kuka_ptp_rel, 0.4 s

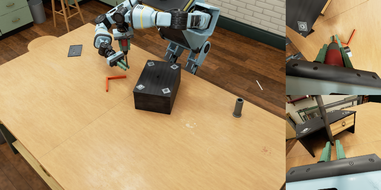R joints 91 34 -77 93 -44 35 -75, 524 27 123, 0 97 -24, 100 0 0, 16. L joints 146 14 -102 83 -65 89 121, 522 36 268, 0 1 -100, 82 -58 0, 36. Torso joints 363. Base. Camera 1449 1183 1210, -50 -55 -67, -70 71 -6

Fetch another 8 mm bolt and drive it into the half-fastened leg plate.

R: PTP_REL {A1 0.68, A2 1.72, A3 -0.10, A4 0.74, A5 0.21, A6 1.15, A7 1.08}
R: GRIP(8.6)
L: PTP_REL {A1 0.75, A2 -0.20, A3 0.49, A4 -0.93, A5 0.68, A6 1.12, A7 0.03}
L: GRIP(0.9)
